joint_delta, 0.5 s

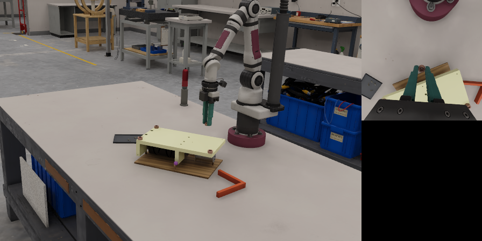R joints 0 4 142 -12 40 -11, 233 -5 131, 0 -2 -100, -4 100 -2, 18. Camera 1306 1280 699, -56 -77 -32, -81 58 4

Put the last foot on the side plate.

R283554434518517546482
